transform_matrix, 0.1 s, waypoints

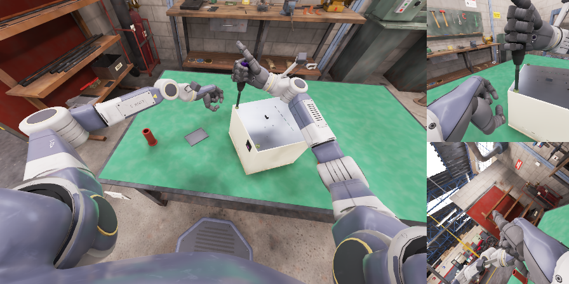R 565 16 1142, -49 86 13, 87 47 18, 0, tips 65 95 80, 22 34 63, 6 31 58, -11 27 52, -28 40 70. L 593 40 967, -3 -61 -79, -90 35 -24, 6, tips 18 -32 106, 18 -62 108, 6 -43 74, -10 -40 66, -21 -39 59. Base. Camera 107 9 1382, 57 7 -82, 13 -99 0
right matrix: -0.093 0.865 -0.492 0.565 -0.204 0.467 0.860 0.016 0.974 0.180 0.133 1.142; gripper: 0.000; thumb: 0.065 0.095 0.080; index: 0.022 0.034 0.063; middle: 0.006 0.031 0.058; ring: -0.011 0.027 0.052; little: -0.028 0.040 0.070
left matrix: -0.428 -0.903 -0.026 0.593 -0.710 0.355 -0.608 0.040 0.559 -0.242 -0.793 0.967; gripper: 0.006; thumb: 0.018 -0.032 0.106; index: 0.018 -0.062 0.108; middle: 0.006 -0.043 0.074; ring: -0.010 -0.040 0.066; little: -0.021 -0.039 0.059
base: 0.000 0.000 0.000

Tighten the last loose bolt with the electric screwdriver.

right matrix: -0.091 0.869 -0.487 0.564 -0.197 0.463 0.864 0.016 0.976 0.175 0.129 1.141; thumb: 0.065 0.096 0.079; index: 0.022 0.036 0.061; middle: 0.006 0.033 0.058; ring: -0.011 0.029 0.051; little: -0.028 0.041 0.068
left thumb: 0.017 -0.032 0.107; index: 0.018 -0.061 0.107; ring: -0.010 -0.041 0.065; little: -0.022 -0.040 0.059
base: 0.000 0.001 0.000
